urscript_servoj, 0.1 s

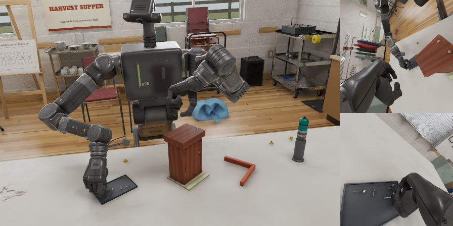R joints 46 49 -59 107 22 -71 66, 523 -244 4, 7 -1 -100, 98 -17 7, 0, tips 18 40 105, 19 53 107, 7 44 67, -10 42 59, -22 40 54. L joints 82 17 -39 69 96 -97 -90, 561 39 301, 38 -33 -86, 65 76 -1, 3, tips 18 -34 106, 18 -60 108, 6 -44 74, -10 -40 66, -22 -39 60. Torso joints 246. Base. Camera 1331 -71 654, -91 10 -40, 13 99 -5
servoj([0.8090, 0.8494, -1.0311, 1.8712, 0.3874, -1.2401, 1.1469]) # right
rq_move(255) # right
set_thumb([0.018, 0.040, 0.105]) # right
set_index([0.019, 0.053, 0.107]) # right
set_middle([0.007, 0.044, 0.067]) # right
set_ring([-0.010, 0.042, 0.059]) # right
set_little([-0.022, 0.040, 0.054]) # right
servoj([1.4274, 0.2924, -0.6814, 1.2024, 1.6744, -1.6994, -1.5705]) # left
rq_move(248) # left
set_thumb([0.018, -0.034, 0.106]) # left
set_index([0.018, -0.060, 0.108]) # left
set_middle([0.006, -0.044, 0.074]) # left
set_ring([-0.010, -0.040, 0.066]) # left
set_little([-0.022, -0.039, 0.060]) # left
set_torso([0.246])
set_base([0.000, 0.000, 0.0000])

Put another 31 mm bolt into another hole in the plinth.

servoj([0.8180, 0.8533, -1.0249, 1.8814, 0.3993, -1.2536, 1.1413]) # right
set_thumb([0.019, 0.043, 0.104]) # right
set_index([0.019, 0.051, 0.106]) # right
set_middle([0.007, 0.044, 0.066]) # right
servoj([1.4272, 0.2928, -0.6813, 1.2034, 1.6744, -1.6992, -1.5701]) # left
rq_move(249) # left
set_index([0.018, -0.059, 0.108]) # left
set_base([0.000, 0.000, -0.0001])
